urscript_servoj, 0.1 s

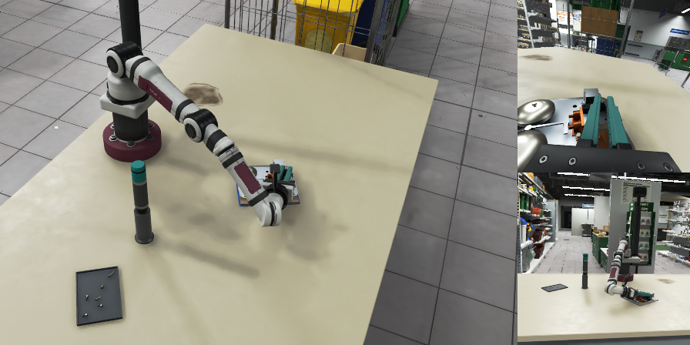R joints 21 96 29 14 134 -6, 472 46 800, -14 97 -20, 99 15 6, 11. Camera 786 -1160 1820, -24 73 -64, 93 36 7
servoj([0.3594, 1.6830, 0.5104, 0.2362, 2.3331, -0.0986])
rq_move(220)

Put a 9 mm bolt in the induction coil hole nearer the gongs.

servoj([0.3722, 1.6897, 0.4674, 0.2047, 2.3797, -0.1022])
rq_move(189)
